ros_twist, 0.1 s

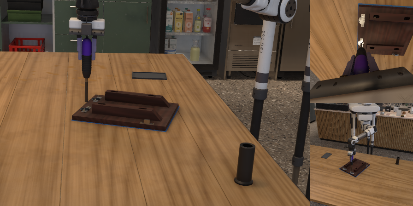R 824 -242 201, 0 0 -100, -89 46 -1, 32. Base. Camera 1516 1267 591, -51 -80 -31, -85 52 5

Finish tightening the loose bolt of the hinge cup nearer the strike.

twist: {linear: {x: 0.043, y: 0.037, z: -0.008}, angular: {x: 0.00, y: 0.00, z: 0.00}}
gripper: {position: 0.000}
cmd_vel: {linear: {x: 0.000, y: 0.000}, angular: {z: 0.00}}
